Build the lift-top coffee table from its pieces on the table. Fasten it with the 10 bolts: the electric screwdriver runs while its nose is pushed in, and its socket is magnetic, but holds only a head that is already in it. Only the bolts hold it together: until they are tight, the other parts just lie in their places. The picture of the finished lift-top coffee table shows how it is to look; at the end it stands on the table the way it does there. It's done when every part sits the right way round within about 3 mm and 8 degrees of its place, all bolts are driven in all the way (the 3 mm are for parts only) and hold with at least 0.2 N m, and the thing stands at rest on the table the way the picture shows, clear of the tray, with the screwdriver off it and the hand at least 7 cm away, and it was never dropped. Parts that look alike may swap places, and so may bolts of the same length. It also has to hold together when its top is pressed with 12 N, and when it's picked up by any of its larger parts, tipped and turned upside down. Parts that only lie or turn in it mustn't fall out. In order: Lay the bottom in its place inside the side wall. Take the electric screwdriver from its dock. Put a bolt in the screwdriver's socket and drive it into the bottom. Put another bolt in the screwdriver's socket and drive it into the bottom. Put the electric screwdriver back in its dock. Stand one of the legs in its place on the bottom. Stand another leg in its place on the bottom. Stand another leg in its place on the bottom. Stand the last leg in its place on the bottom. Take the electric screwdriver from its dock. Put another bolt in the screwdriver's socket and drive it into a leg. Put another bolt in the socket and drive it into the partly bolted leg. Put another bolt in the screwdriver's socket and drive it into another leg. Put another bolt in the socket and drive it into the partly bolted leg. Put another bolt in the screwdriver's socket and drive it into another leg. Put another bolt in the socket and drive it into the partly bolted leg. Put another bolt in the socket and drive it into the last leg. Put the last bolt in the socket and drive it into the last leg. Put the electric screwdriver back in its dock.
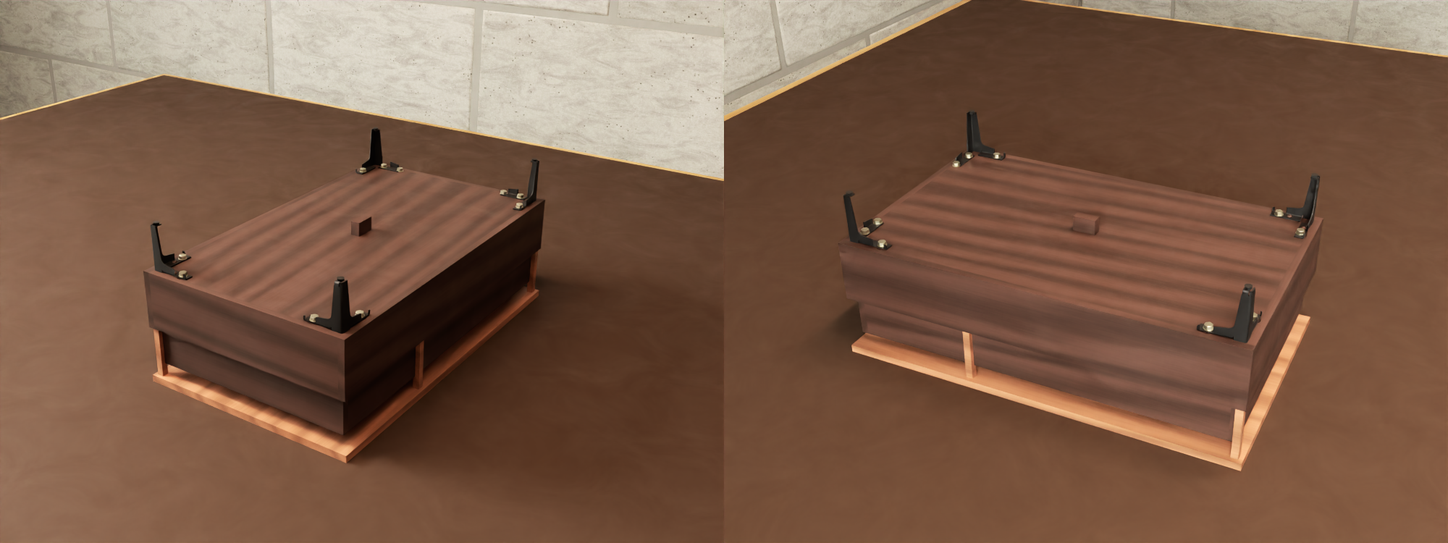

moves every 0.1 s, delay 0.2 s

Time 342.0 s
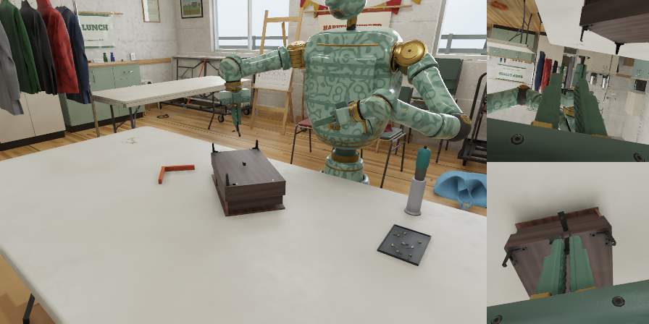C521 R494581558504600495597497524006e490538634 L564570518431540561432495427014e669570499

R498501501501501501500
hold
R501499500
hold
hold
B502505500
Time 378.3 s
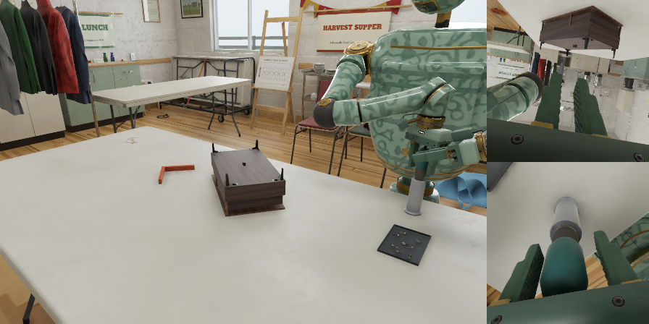C521 R630593468499600499467501594040e566556497 L604570433431540561432495427014e710570414

hold
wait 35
R500499502 L500500501499500500500
R499496502 L500503501498501499500
R499491502 L501506500495501498497
R499481501 L502511501491502497507
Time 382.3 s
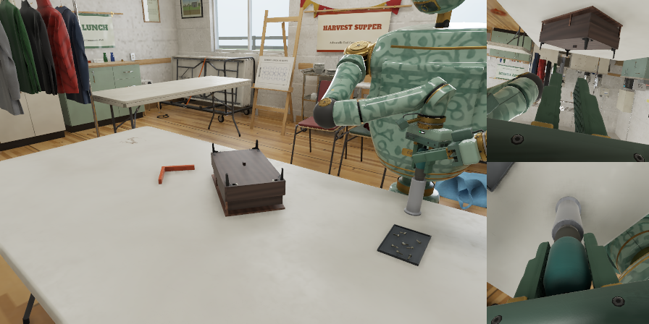C521 R631593467499600498467502594034e566557497 L604570433432541560432494427014e710570414

R500471499 L503516501488504496500
R501462499e497466486 L503521499485505495500
R501457500 L503524498483506493500
R500456500 L504524499483507493500
R497458500500501500500e496463494 L505523499483507493500
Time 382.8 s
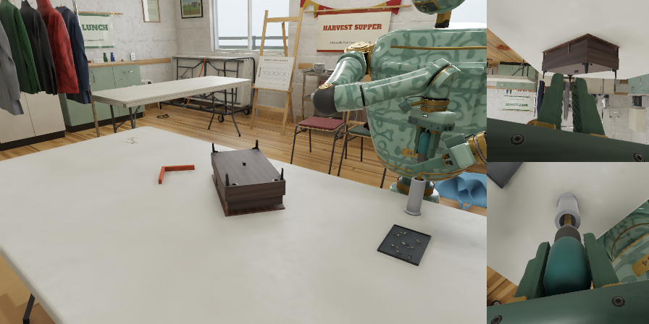C521 R630581467499600499467501594034e564545492 L605577433438555556428486433011e708568412

R491464499499503499500 L505523499483508492500
R481471499497505497500 L505523499483509491500
R469481503496508495500 L505524499484509491500
R460488506495511494500 L505523498484509491500e487501499
R456492506494513494500 L505523497485509491500
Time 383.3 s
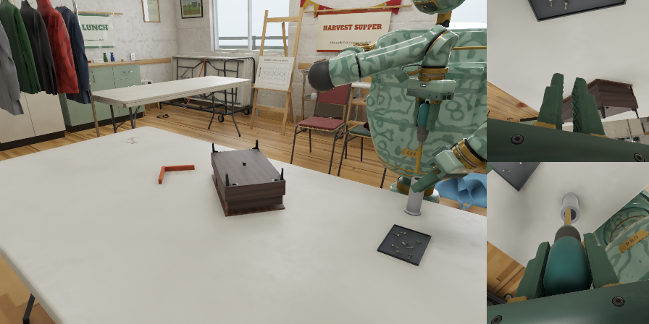C521 R624560467502600495472505596034e559527492 L608592432456580540415477453011e703566410

R455494505494514493500 L505523498486509491500
R454495504495514493500e470520547 L505522498486510490500
R452495504495513493500 L505522499486511490500
R452495503495513492500 L506522498486511489500
R453494503496513491500 L507521497487510489500
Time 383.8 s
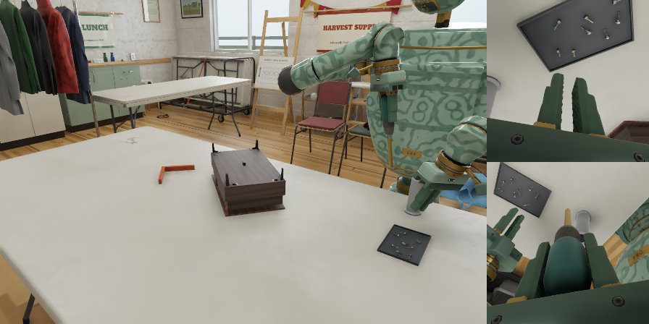C521 R600556470513598482498518598034e540533514 L610605431477595522405482476011e695566409

R453494503496513491500 L505520497489510490500
R453494503496513491500e493516541 L505520498491509491500
R453493504496513491500 L504519498493506493500
R453494504497513491500 L503517499495504495500
R454494503497512490500 L502515500
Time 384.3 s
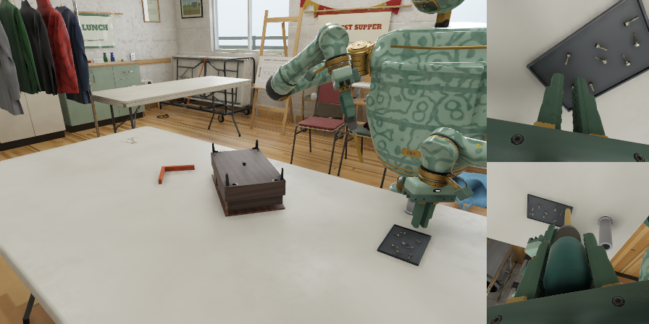C521 R573553472524592470526524594034e533543540 L613617429497600503400497496011e686566411

R455494503497512490500 L501511499499501499500
R457495503497511490500e501506518 L500507500
R463495502498509491500 L500504501
R474496501499507494500
R485496500499504497500
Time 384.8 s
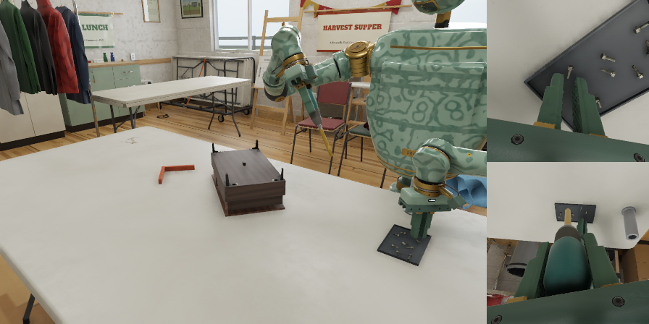C521 R551550474532585459548523585034e533546555 L613623429500600500400500499011e684569413

R494498500
hold
L500500500
R502498501
hold
hold
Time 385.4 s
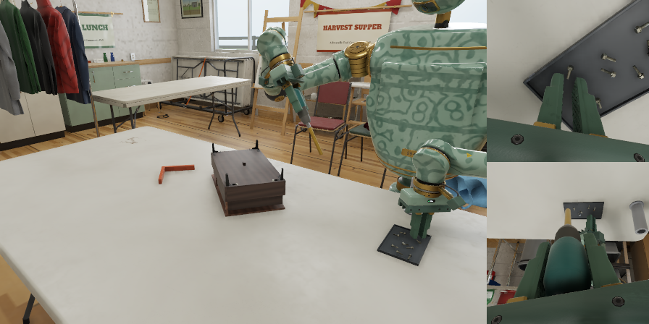C521 R542549475535583456555520581034e533546557 L613624429500600500400500499011e684569413

hold
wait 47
L501501500
L501504500
L501507500
L500506500
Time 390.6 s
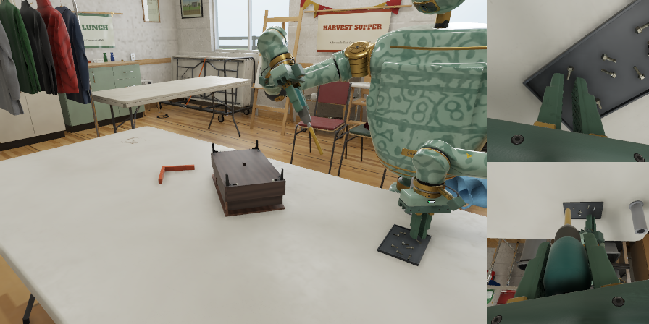C521 R543549475535583456555520581034e533546557 L613624429500600500400500499011e684569413

L500504501
L500502501
L500501501
L500501501500500500489
R500499500
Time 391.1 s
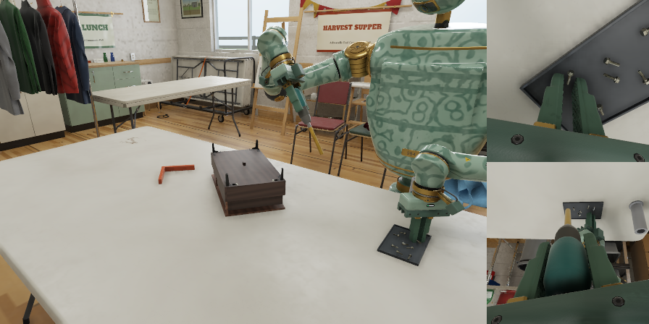C521 R543549475535583456555520581034e533546557 L613627429500600500400500499011e684570414

hold
hold
hold
hold
hold
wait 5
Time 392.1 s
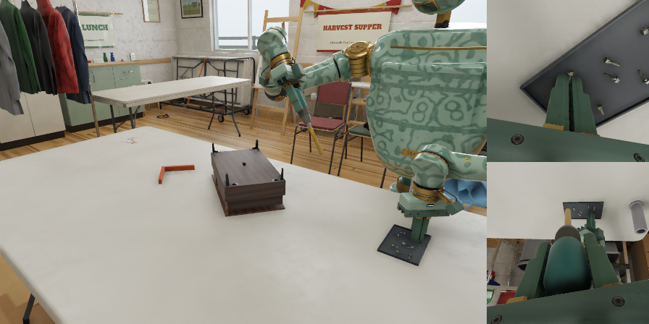C521 R543549475535583456555520581034e533546557 L613627429501600500400501499001e684570414

L500500500
L500497500
L500492501500501501500
L497486502501505502500
L493483504502510502500e497497499
L486483507503517504500
L480484511505523506500
L477484511505526507500
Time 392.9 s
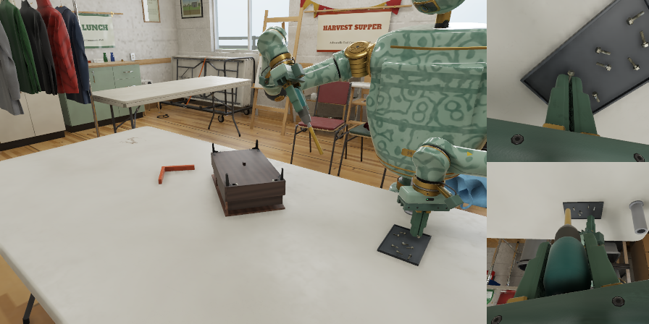C521 R543549475535583456555520581034e533546557 L612622430498600501400498507001e684569413

L477484510505527508500
L478484511504528509500
L479485511503528510500
L478485511503527511500
L477484510502527512500
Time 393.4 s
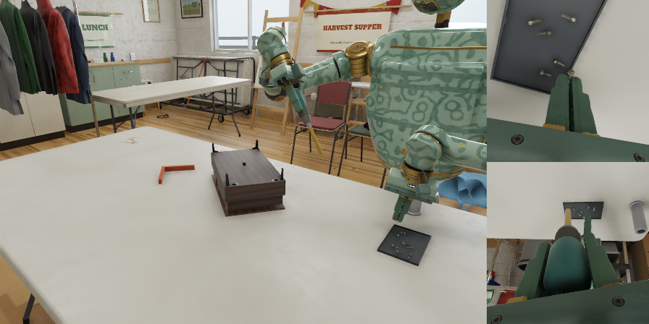C521 R543549475535583456555520581034e533546557 L600613436489598514416483552001e677568414

L477484510501527513500e488504508
L477484511501527513500
L478484511500526513500
L478483511500526514500
L477483512499525515500
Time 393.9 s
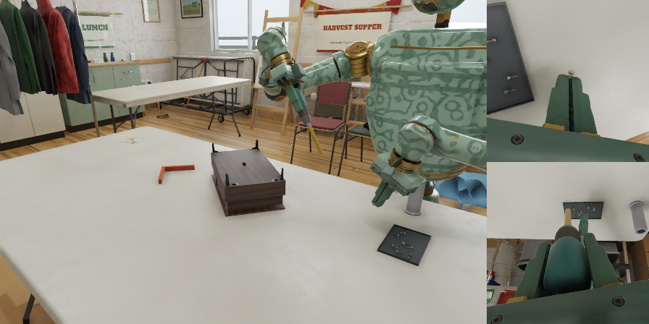C521 R543549475535583456555520581034e533546557 L589606441479594525454467582001e670569418

L476483512498525516500
L476483512498525517500
L477482511498524518500
L477483511497523518500e485502512
L476483511496523518500
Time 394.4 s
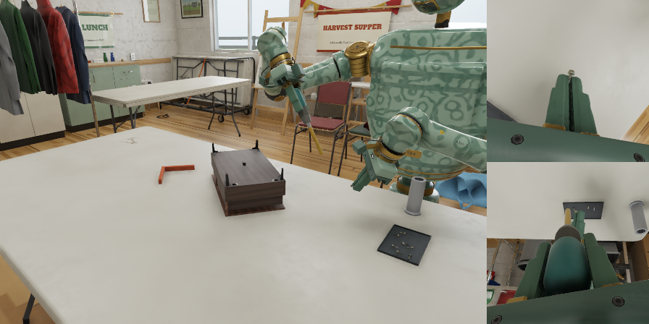C521 R543549475535583456555520581034e533546557 L575596448468586539514463592001e662568422

L476483511495522519500
L477483511495521520500
L479484512495520519500
L481485511495518517500
L487489507497512513500
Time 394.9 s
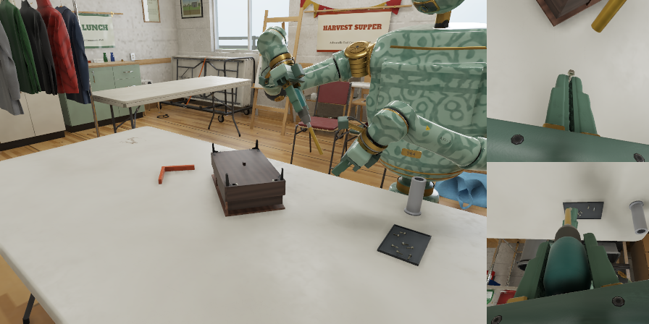C521 R543549475535583456555520581034e533546557 L563588454460577549557479579001e653568428

L494493504498507508500
L498496502499503504500
hold
hold
hold
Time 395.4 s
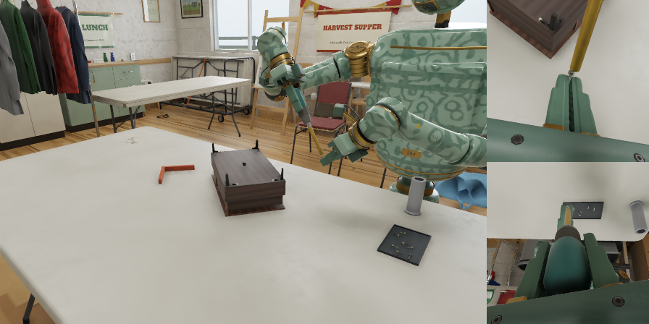C521 R543549475535583456555520581034e533546557 L556582458455570555578500563001e649566432

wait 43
L502499500
L503498500
L503497500
L501496501
L501496501
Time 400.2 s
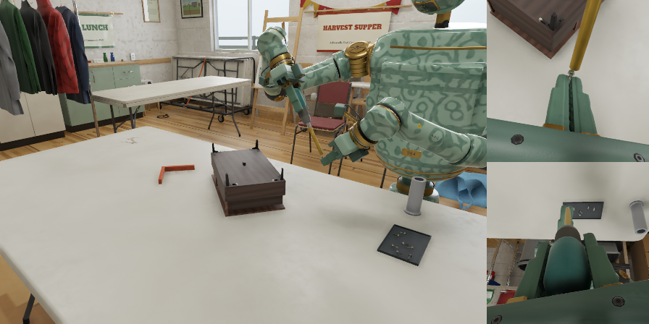C521 R543549475535583456555520581034e533546557 L556582458455570555578500563001e649567431

L501496501
L501498501
L500500502
L499500501
L499499499
